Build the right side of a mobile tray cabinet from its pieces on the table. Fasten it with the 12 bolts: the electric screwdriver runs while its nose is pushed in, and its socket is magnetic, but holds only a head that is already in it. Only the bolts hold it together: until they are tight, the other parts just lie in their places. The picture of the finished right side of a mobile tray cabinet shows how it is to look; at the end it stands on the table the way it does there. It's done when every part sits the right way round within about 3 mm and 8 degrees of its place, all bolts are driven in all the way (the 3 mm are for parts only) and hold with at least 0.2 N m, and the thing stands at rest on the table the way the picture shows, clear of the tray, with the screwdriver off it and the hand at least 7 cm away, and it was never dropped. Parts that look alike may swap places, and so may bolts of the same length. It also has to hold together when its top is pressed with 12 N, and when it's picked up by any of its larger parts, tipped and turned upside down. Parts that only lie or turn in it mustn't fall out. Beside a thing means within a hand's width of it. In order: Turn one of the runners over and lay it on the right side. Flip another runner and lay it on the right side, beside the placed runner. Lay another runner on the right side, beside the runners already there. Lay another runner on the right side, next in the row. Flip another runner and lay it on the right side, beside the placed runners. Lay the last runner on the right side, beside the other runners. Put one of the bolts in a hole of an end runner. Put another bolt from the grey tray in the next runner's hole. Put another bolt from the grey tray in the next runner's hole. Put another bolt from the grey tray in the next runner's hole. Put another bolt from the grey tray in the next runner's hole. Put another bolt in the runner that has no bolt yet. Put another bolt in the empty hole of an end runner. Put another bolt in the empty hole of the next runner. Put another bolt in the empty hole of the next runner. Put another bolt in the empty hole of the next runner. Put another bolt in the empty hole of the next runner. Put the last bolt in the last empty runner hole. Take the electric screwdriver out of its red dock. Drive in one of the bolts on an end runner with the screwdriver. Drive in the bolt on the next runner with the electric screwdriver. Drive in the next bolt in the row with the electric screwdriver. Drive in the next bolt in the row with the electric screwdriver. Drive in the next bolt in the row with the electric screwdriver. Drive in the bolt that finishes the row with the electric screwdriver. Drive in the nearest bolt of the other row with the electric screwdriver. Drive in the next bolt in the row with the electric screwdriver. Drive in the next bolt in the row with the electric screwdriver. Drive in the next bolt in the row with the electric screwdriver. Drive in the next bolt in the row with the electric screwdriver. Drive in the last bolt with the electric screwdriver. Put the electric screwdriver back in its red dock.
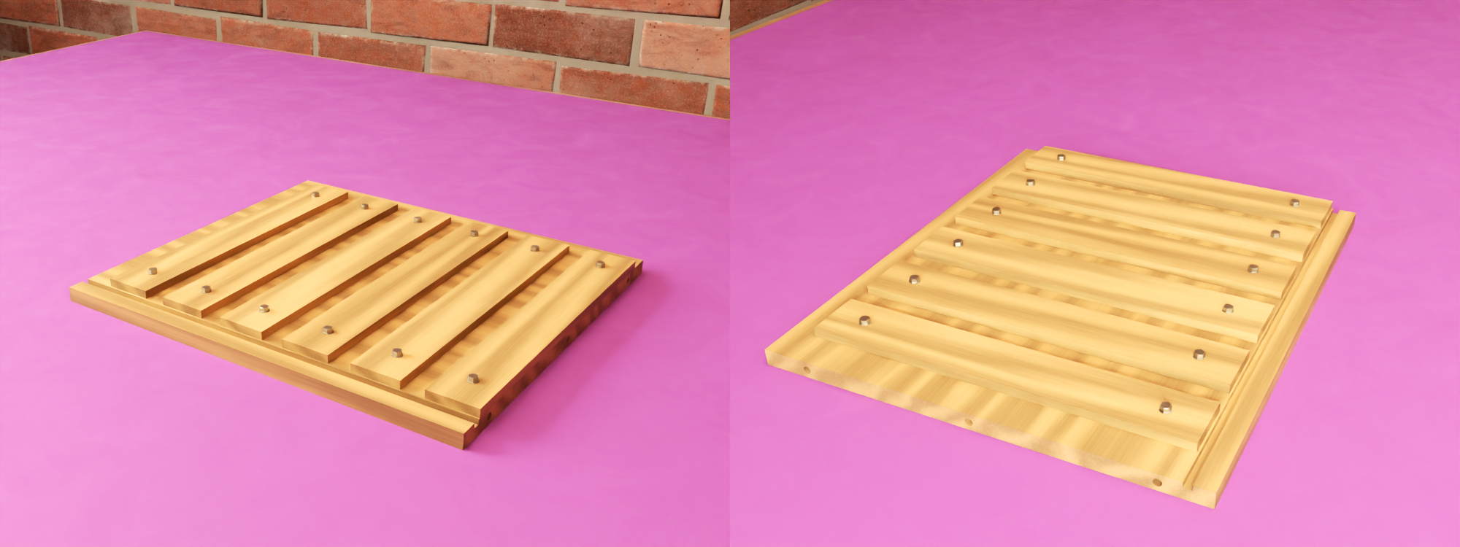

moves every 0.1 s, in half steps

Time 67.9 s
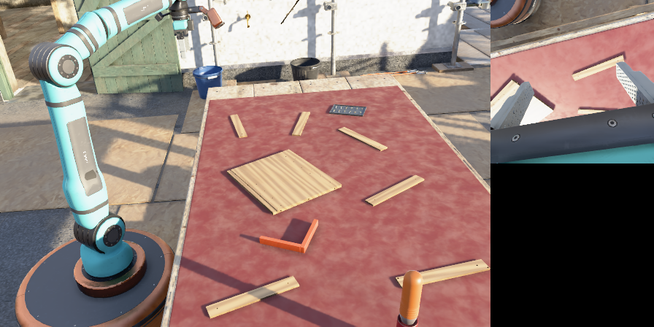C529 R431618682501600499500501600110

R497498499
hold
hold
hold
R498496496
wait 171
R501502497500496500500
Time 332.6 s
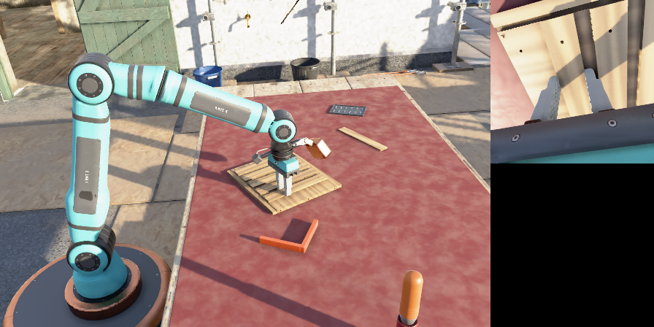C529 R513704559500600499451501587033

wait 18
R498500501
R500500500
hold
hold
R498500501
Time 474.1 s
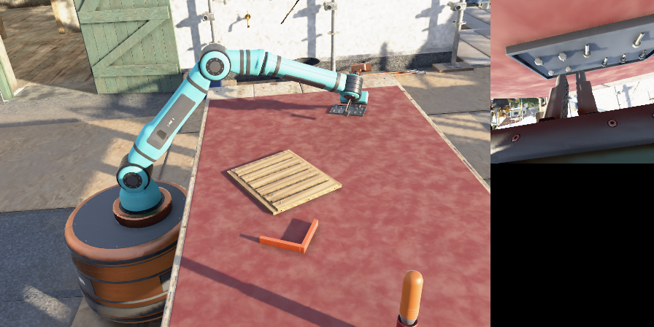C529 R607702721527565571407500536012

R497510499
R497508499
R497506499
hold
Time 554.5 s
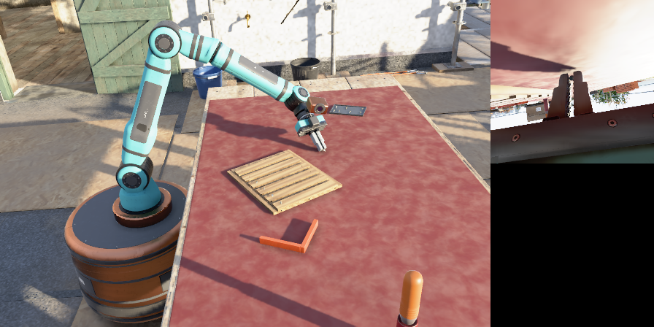C529 R555704628533562428591501542006

R461448475513500505500
R439442461521498510500
R416446448527496514500
R403456439532496515500
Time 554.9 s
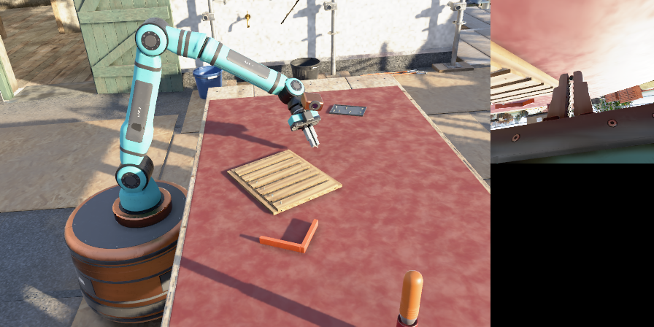C529 R547697623530569434590501543006

R394466430537496515500
R388474426537496517500
R383480426537496517500
R377486427538494519500
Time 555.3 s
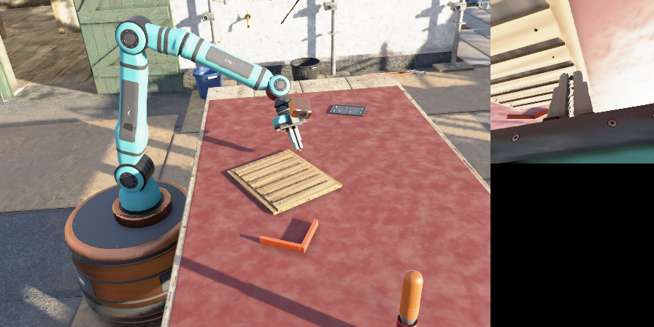C529 R528693610524584452589501545006

R373492429538494519500
R370498426538494519500
R372502425538496519500
R376502425539496521500
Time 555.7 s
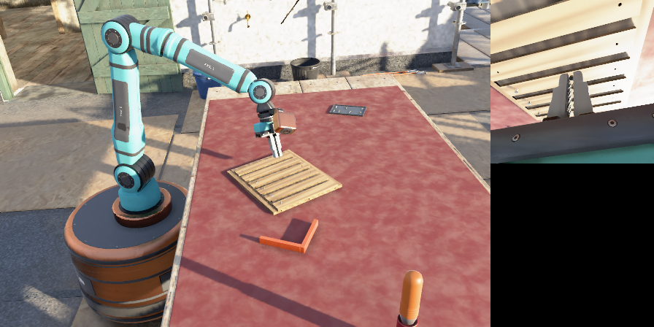C529 R511693599517593468588501548006

R379502426537496522500
R387508433535494521500
R397516441531496518500
R420522455525496514500
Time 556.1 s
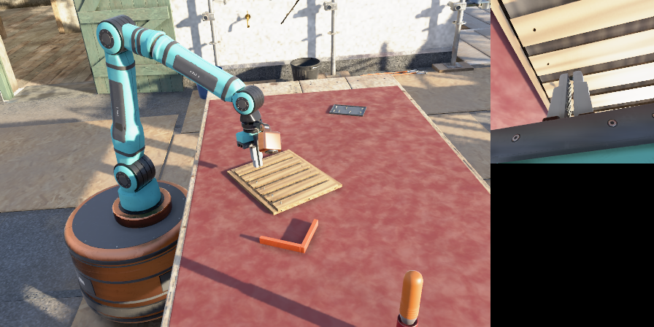C529 R491695587505599490587500550006

R446524471516498510500
R468518485
R484510495
R491504500501500502500
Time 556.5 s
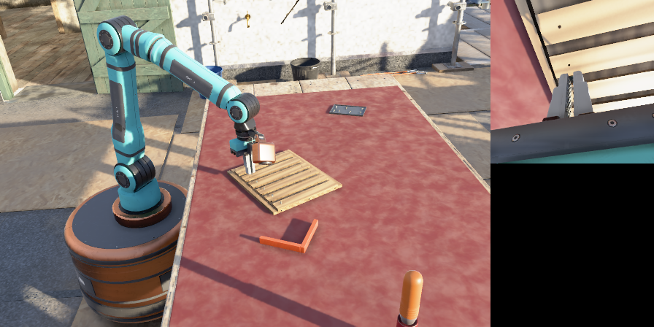C529 R486698584502600495586501551006

hold
hold
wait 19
R496500504
R494506510
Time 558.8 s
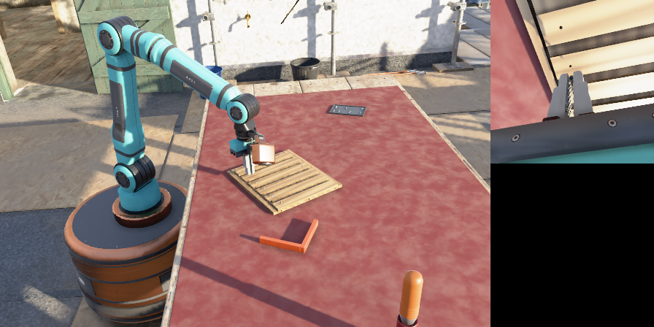C529 R486698584501600495586501551006

R492508511
R493510508
R494508505
R496506504
